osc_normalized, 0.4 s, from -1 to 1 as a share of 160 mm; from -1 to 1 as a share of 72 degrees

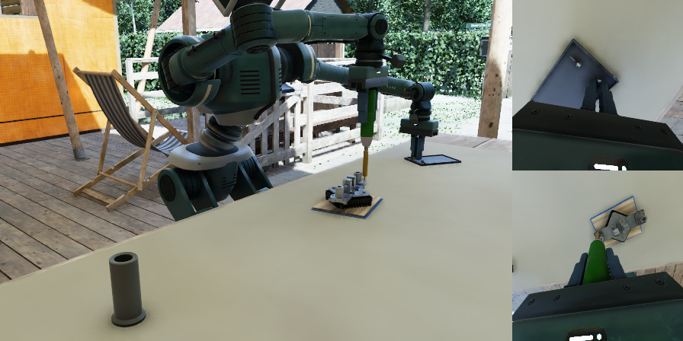R 450 6 203, 2 0 -100, 0 -100 0, 32. L 389 459 15, 0 0 -100, -100 5 0, 8. Base. Camera 1005 -1003 379, -65 71 -26, 74 67 -1

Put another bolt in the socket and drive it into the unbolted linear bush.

[-0.002, 0.002, -0.003, 0.000, 0.000, 0.000, 1.00, 0.001, -0.003, -0.001, 0.007, 0.000, -0.001, 1.00, 0.000, 0.000, 0.000]
